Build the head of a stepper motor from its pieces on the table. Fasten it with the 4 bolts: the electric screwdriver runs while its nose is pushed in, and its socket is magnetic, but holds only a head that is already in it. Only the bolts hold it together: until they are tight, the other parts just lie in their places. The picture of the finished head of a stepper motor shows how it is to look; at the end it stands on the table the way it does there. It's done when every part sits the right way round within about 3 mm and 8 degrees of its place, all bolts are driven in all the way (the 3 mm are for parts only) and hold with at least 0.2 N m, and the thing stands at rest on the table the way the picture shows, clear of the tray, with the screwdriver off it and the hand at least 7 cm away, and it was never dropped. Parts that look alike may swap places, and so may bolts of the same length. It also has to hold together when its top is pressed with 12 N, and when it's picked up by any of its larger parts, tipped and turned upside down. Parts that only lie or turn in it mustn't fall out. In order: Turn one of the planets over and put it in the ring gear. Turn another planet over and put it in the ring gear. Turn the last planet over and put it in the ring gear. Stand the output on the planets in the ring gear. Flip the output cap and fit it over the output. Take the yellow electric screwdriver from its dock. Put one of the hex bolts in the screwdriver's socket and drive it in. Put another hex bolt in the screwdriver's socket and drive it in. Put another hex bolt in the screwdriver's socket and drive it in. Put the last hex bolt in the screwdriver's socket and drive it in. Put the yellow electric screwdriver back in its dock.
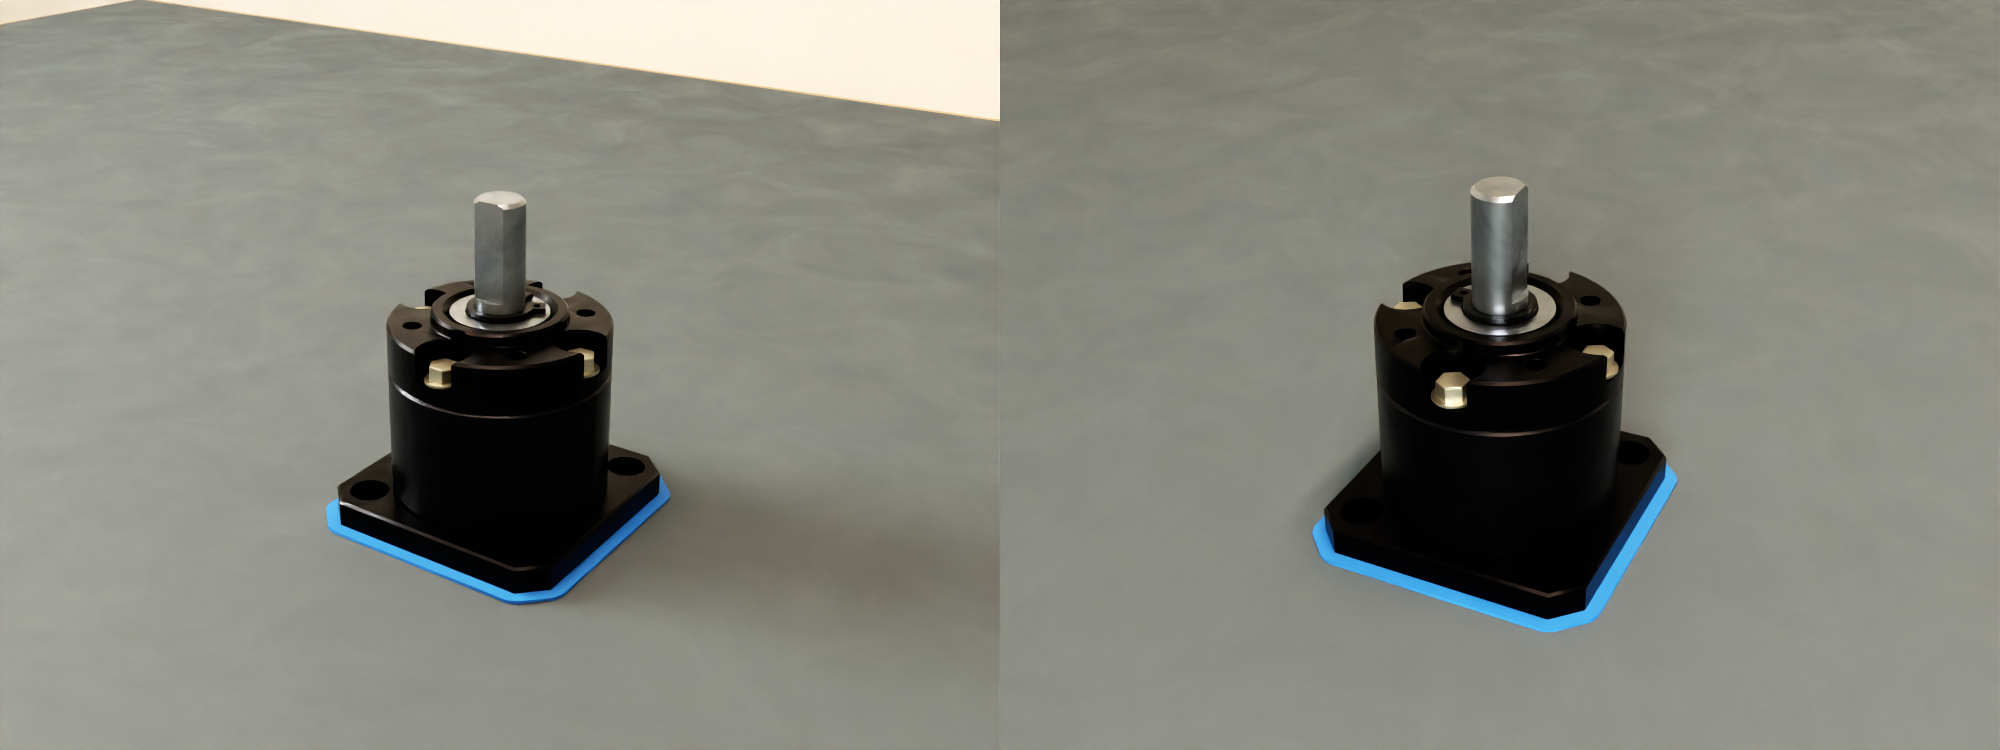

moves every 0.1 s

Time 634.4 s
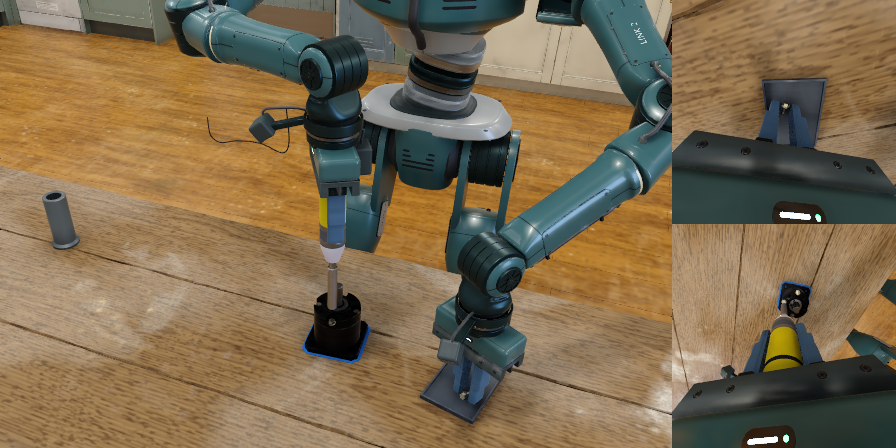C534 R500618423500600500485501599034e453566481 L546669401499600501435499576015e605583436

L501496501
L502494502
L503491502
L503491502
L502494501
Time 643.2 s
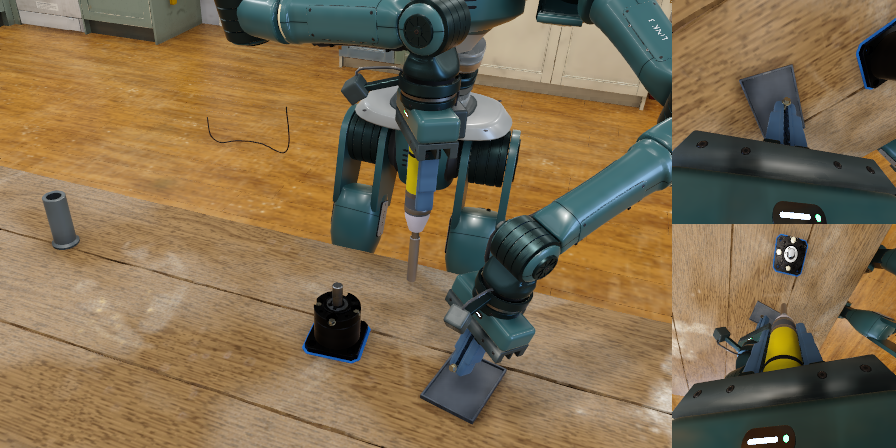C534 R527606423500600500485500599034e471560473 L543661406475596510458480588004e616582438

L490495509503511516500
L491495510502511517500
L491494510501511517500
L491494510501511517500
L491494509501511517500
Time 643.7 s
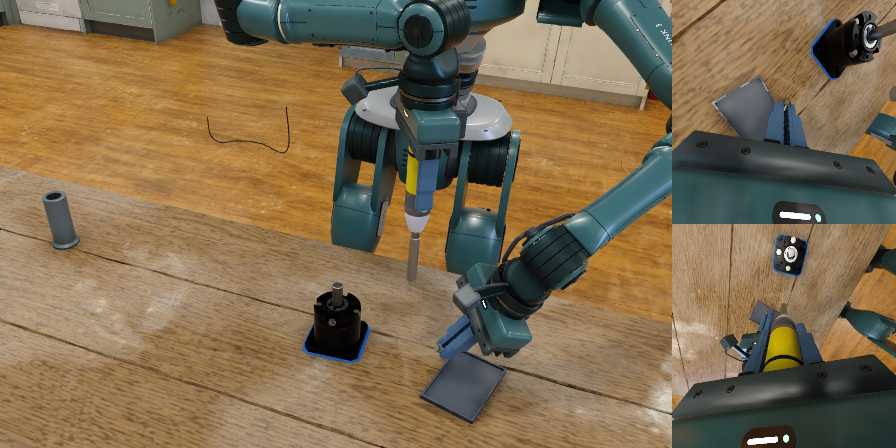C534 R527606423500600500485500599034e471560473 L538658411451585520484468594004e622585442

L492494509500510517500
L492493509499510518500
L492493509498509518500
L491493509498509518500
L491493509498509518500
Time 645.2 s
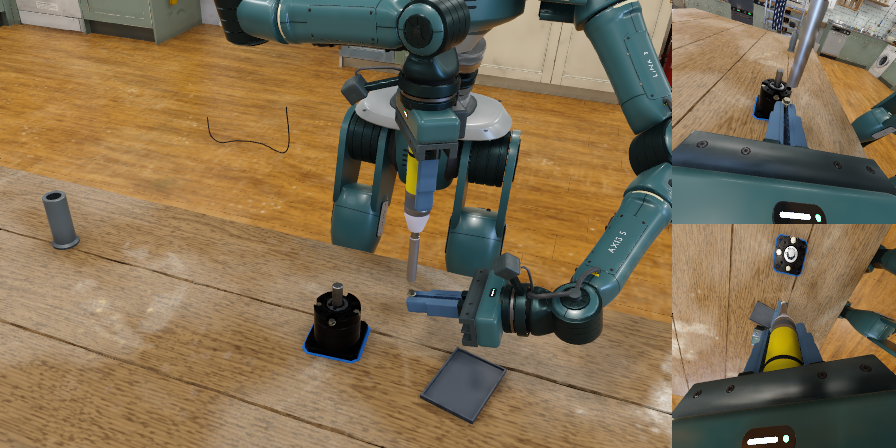C534 R527606423500600500485500599034e471560473 L527646423409521537538499593004e621605457

L499493501499501503500
L500495500
hold
L500499500
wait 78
R500500500
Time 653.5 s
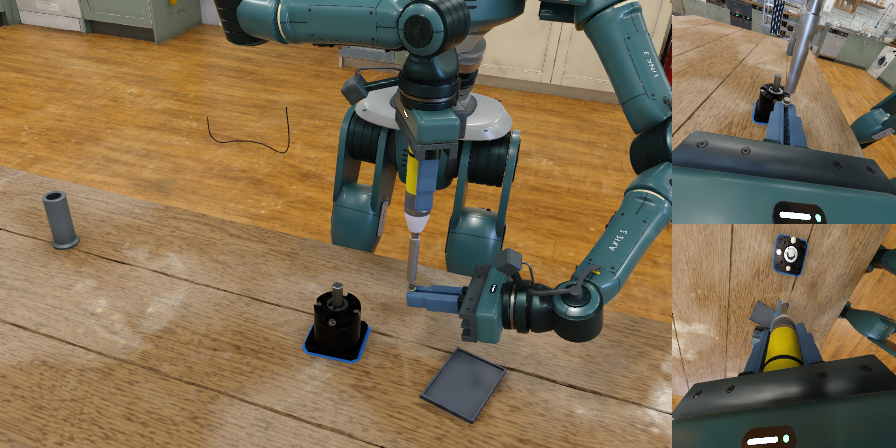C534 R527606423500600500485500599034e471560473 L527645423409520538538500592004e621605457

R500502500
R501505500
R501506500
R501506500
R500505500
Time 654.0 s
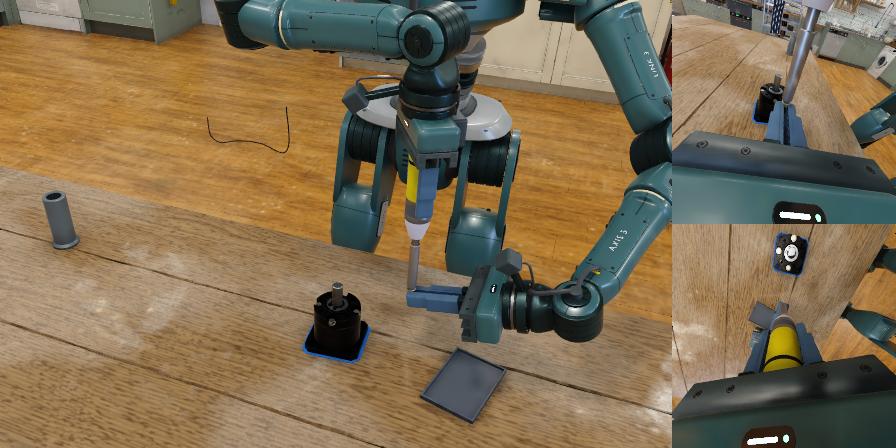C534 R527609423500600500485500599034e472561473 L527645423410520538538500592004e621605457

R500505501
R500505501
R500505500
hold
hold
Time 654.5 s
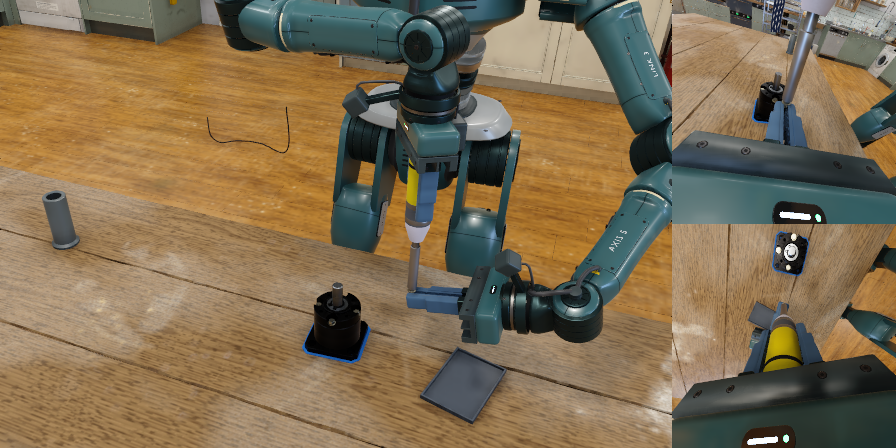C534 R527610423501600500485500599034e472562473 L527645423410520538538500592004e621605457

hold
hold
L500498500
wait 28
R500501500 L500499500500500501514
R500500500 L500499500500500501512
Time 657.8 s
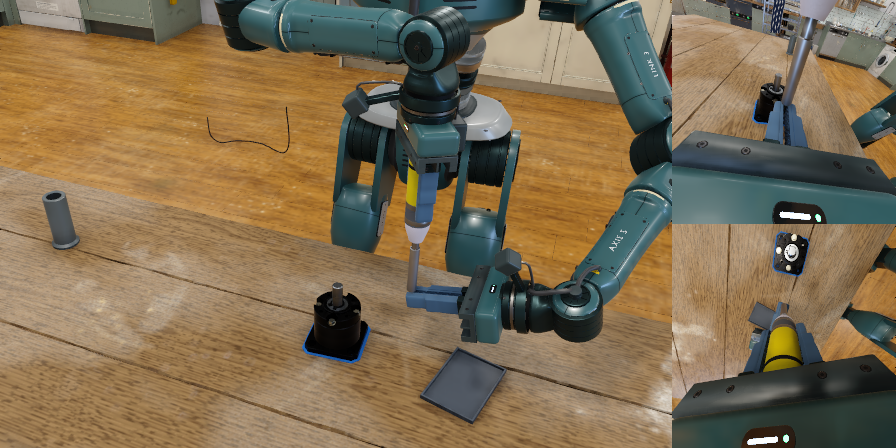C534 R527610423500600500485500599034e472562473 L527645423409520537538500592009e621605457

R500499500
hold
R500498500
L503502500
L506501498
R500498500 L510501496
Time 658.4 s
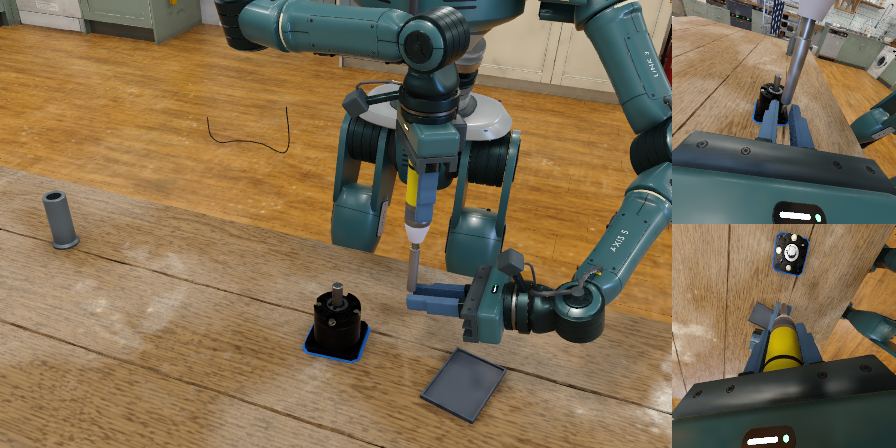C534 R527610423500600500485500599034e472562473 L528645423409519538538500592016e621605457

L512500495
R500496501 L511501496
R498494502 L509501497
R492494505 L505500498
R483496510
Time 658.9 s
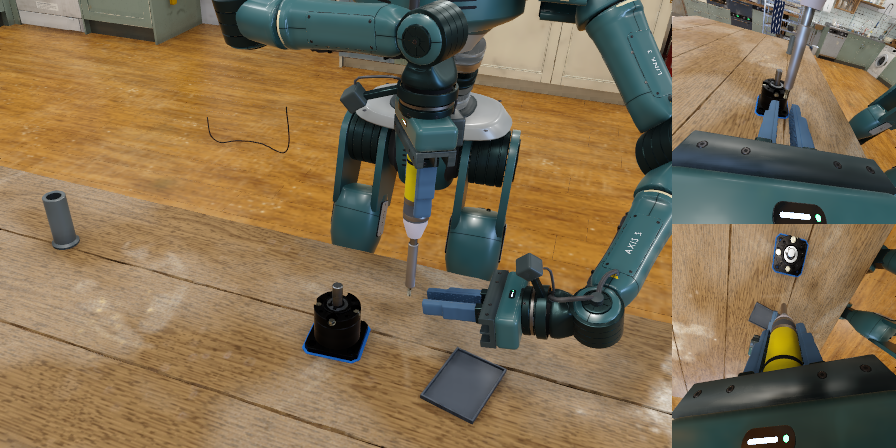C534 R526608424500600499485501599034e470561474 L533645421409519538538500592016e623604457

R473502516
R465509521
R462515523
R463518521e464516521
R471518516
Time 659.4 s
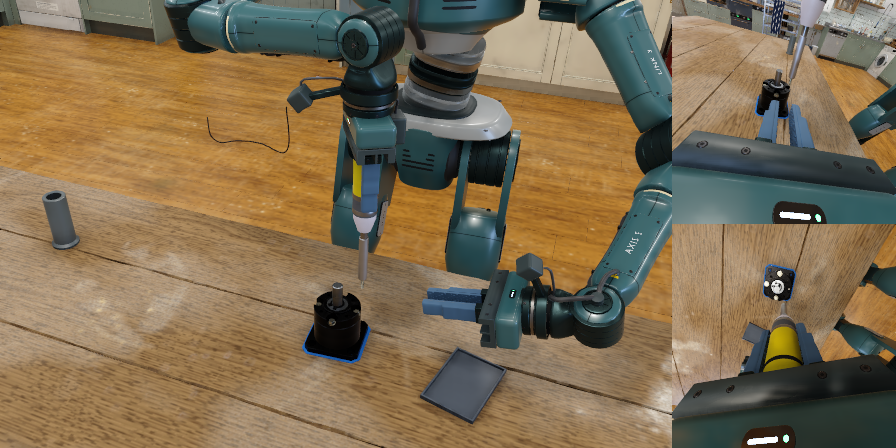C534 R511612433501600499485501599034e451566482 L533645421409519538538500592016e623604457

R481516510
R491510504
R497506501
R500502500
hold
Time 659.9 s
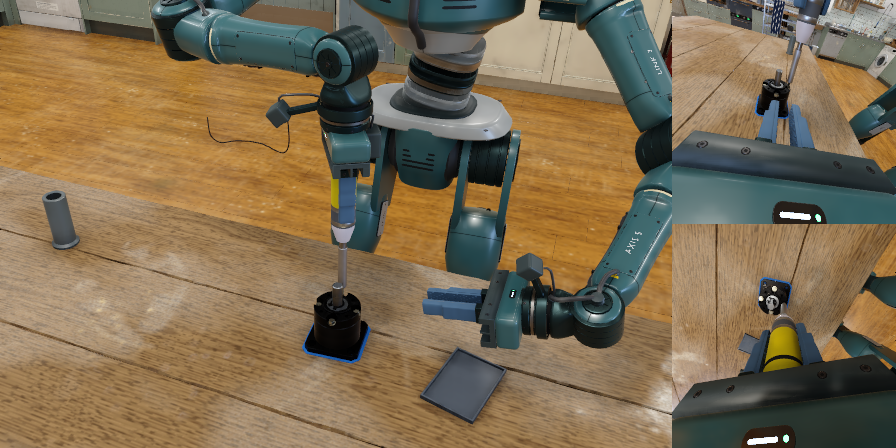C534 R504619436500600500485500599034e447569485 L533645421409519538538500592016e623604457

hold
hold
R500499500
hold
hold
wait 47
